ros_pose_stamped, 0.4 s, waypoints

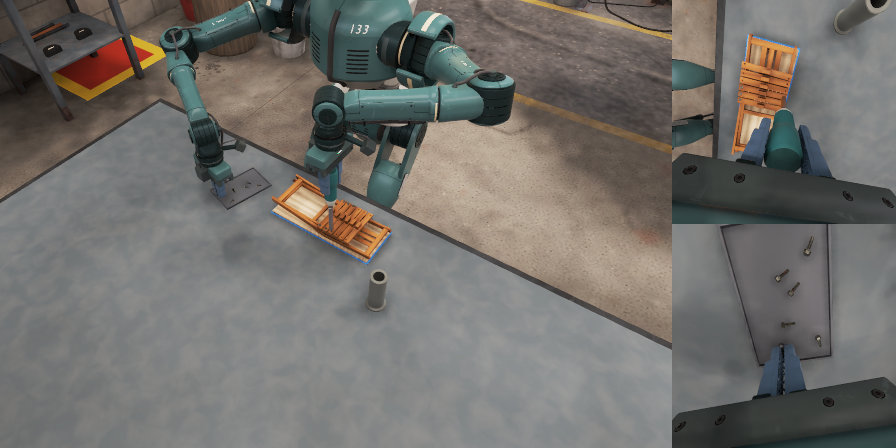R 472 -159 775, 0 0 -100, 21 98 0, 4. L 431 191 969, -1 0 -100, 100 1 -1, 34. Base. Camera 1038 621 1704, -53 -37 -76, -57 82 0
right_pose: {position: {x: 0.4725, y: -0.1594, z: 0.7750}, orientation: {x: -0.104, y: -0.995, z: 0.001, w: 0.002}}
right_gripper: {position: 0.0040}
left_pose: {position: {x: 0.4308, y: 0.1909, z: 0.9692}, orientation: {x: -0.704, y: -0.710, z: 0.001, w: 0.004}}
left_gripper: {position: 0.0341}
base: {forward: 0.0000, left: 0.0000, turn_left: 0.000}

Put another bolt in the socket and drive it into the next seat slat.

right_pose: {position: {x: 0.4725, y: -0.1596, z: 0.7746}, orientation: {x: -0.104, y: -0.995, z: 0.001, w: 0.000}}
right_gripper: {position: 0.0000}
left_pose: {position: {x: 0.4309, y: 0.1909, z: 0.9699}, orientation: {x: -0.702, y: -0.712, z: 0.002, w: 0.002}}
left_gripper: {position: 0.0000}
base: {forward: 0.0001, left: 0.0000, turn_left: 0.000}
